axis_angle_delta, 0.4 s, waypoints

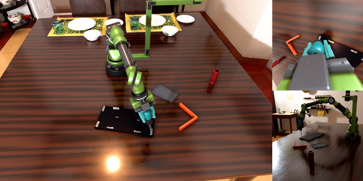R 574 142 159, 17 27 -95, 27 -94 -21, 40. Camera 1111 41 865, -71 6 -70, 9 100 0

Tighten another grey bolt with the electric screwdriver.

position: -1.6 1.8 0.2; rotation: -0.75 -0.66 0.00 9.5; gripper: 3.0
